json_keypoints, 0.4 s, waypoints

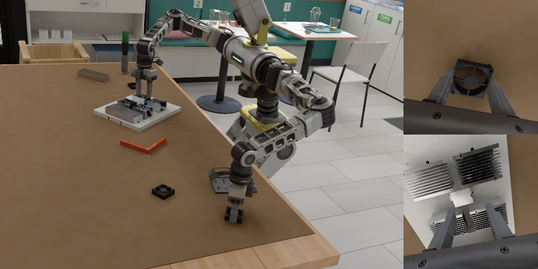R 422 -243 101, -1 7 -100, -56 83 6, 48. L 350 555 20, 0 0 -100, -56 -83 0, 52. Base. Camera 938 1499 818, -38 -81 -44, -92 38 11
{"right": {"points": [422.7, -250.8, 220.6, 440.8, -271.3, 98.9, 402.7, -214.7, 102.9]}, "left": {"points": [350.3, 554.8, 139.5, 329.5, 525.2, 19.5, 369.9, 584.9, 19.5]}, "base": [0.0, 0.0, 0.000]}

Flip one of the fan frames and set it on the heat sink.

{"right": {"points": [429.0, -215.0, 230.9, 445.0, -190.7, 106.2, 409.1, -119.8, 147.6]}, "left": {"points": [356.0, 534.8, 174.0, 336.7, 495.8, 57.9, 375.3, 544.0, 51.9]}, "base": [-0.1, 0.0, 0.000]}
